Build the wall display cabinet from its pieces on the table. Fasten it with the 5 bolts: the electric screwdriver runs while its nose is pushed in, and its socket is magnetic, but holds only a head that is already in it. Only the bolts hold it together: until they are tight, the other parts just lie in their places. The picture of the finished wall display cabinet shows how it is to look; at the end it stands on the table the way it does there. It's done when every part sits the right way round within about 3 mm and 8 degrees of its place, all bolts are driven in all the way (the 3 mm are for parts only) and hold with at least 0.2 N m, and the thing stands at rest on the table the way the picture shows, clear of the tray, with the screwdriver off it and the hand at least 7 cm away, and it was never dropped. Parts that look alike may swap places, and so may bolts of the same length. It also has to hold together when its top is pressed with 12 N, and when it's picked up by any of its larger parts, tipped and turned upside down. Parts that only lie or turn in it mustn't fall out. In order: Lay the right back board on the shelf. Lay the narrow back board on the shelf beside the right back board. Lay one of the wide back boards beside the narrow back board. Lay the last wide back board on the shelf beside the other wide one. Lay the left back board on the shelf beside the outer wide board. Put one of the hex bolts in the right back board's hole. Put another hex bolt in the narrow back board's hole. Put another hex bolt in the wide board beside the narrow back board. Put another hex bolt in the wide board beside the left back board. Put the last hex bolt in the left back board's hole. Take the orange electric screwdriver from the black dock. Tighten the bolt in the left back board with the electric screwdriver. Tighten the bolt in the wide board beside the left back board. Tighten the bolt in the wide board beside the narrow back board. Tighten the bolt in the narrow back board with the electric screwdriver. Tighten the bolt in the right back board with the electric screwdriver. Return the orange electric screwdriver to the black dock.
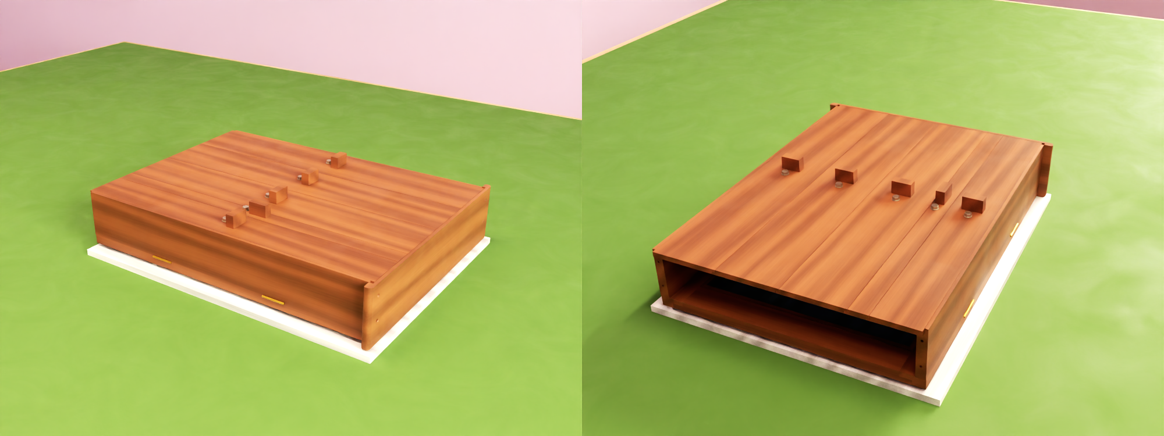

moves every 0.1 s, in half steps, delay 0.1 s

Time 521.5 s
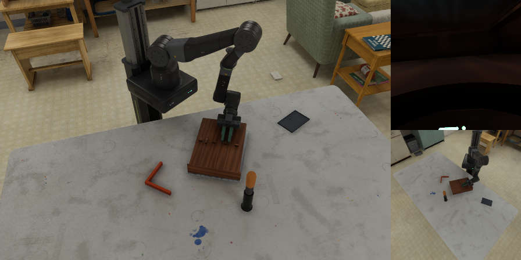C545 R529771506480534408598500478018e550662553

hold
hold
hold
hold
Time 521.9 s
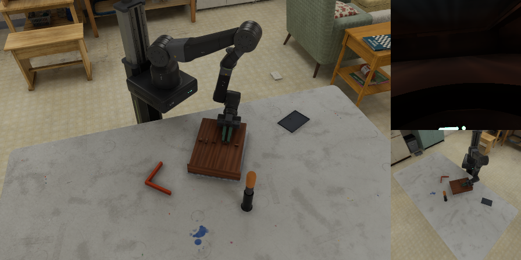C545 R529771506480534408598500478013e550662553

hold
hold
hold
hold
